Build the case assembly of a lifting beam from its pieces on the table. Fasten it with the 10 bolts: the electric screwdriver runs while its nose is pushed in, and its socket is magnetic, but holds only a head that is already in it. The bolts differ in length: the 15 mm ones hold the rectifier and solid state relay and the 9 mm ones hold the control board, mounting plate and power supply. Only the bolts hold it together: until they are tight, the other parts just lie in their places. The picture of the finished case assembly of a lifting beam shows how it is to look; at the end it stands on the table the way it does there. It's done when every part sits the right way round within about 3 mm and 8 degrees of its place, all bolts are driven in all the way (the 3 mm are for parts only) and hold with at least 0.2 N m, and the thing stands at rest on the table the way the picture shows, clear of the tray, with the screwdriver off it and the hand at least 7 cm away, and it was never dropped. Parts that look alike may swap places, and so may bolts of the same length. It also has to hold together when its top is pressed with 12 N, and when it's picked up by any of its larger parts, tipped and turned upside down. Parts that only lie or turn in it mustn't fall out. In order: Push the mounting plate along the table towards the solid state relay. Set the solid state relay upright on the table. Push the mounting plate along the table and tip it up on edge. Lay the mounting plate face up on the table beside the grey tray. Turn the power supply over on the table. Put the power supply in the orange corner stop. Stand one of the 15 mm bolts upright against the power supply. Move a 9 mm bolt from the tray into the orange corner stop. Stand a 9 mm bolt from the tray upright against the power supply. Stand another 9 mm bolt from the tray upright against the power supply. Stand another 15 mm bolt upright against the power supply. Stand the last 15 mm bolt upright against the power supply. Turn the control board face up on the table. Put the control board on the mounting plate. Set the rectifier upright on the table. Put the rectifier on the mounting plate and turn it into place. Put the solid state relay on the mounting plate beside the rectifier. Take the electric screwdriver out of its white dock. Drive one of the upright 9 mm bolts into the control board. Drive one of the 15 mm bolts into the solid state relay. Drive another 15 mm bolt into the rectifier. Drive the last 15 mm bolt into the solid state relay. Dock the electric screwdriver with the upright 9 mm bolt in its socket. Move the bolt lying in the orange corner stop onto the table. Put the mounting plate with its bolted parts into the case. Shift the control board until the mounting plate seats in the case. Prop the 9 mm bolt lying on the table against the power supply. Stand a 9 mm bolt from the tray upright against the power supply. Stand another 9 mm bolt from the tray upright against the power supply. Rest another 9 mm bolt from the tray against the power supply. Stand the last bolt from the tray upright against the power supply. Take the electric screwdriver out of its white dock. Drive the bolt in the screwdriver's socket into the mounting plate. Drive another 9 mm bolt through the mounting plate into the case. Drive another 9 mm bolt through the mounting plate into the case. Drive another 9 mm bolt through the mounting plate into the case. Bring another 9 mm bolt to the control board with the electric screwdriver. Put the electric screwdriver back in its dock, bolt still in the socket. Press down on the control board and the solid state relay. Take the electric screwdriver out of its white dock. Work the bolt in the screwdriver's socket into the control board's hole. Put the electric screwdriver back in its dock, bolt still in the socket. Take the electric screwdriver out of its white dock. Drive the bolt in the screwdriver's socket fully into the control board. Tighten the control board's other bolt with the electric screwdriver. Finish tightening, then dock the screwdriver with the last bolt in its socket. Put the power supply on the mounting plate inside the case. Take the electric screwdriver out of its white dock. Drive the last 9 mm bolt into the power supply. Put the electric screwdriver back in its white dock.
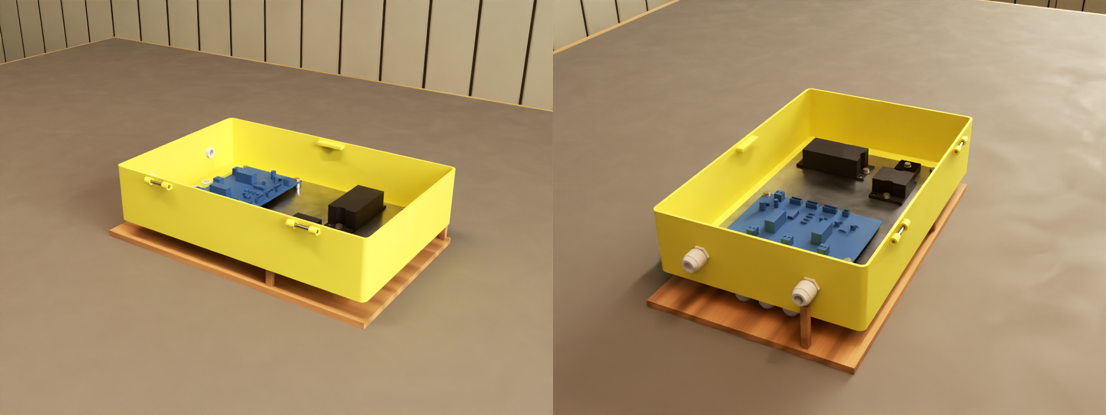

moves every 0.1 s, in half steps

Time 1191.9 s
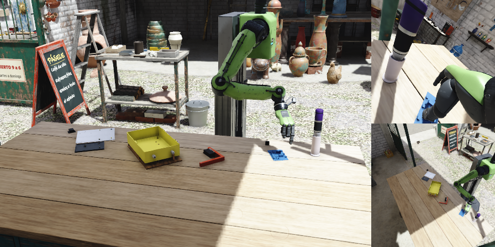C521 R615684668500600493512493401044t515506624i515587625m506544574r490541566e539626712

R454502495498510501500
R477500498498506501500
R493500499
hold
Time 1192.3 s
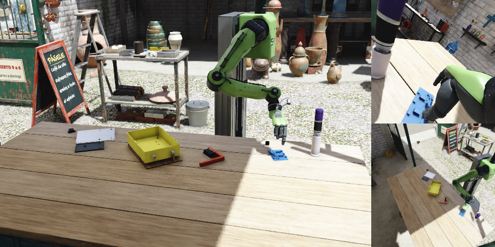C521 R608684667499600492507492401044t515506624i515587625m506544574r490541566e535620709

R500500500500500500500
hold
hold
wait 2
R500506500
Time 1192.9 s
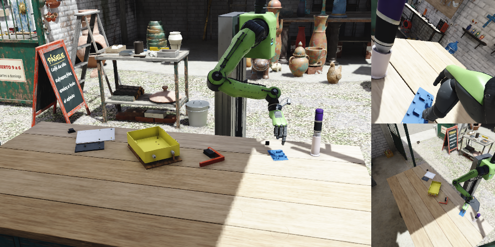C521 R608684667499600491507492401044t515506624i515587625m506544574r490541566e535620709

R502520499503500501500
R502530499504500500500
R502526499504500498500
R502520499504500498500
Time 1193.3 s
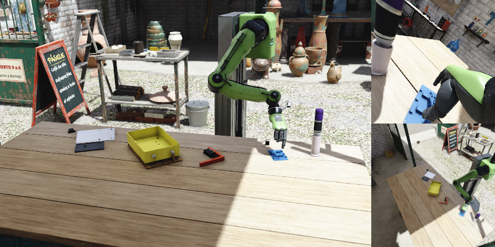C521 R609689667499600494507494400044t515506624i515587625m506544574r490541566e536624712

R500516500
R500512500
R500506500
hold
